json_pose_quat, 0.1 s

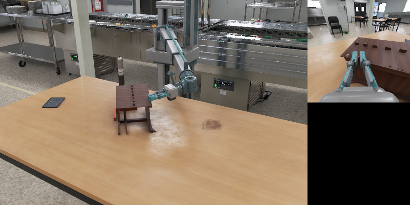R 989 481 172, 85 -52 -12, -52 -86 2, 6. Base. Camera 2160 1266 763, -76 -50 -40, -54 84 -3
{"arm": {"position": [0.989, 0.481, 0.172], "rotation": [0.186, 0.722, -0.193, 0.638], "gripper": 0.006}, "base": [0.000, 0.000, 0.000]}

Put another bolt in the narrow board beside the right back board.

{"arm": {"rotation": [0.187, 0.722, -0.194, 0.637], "gripper": 0.000}}
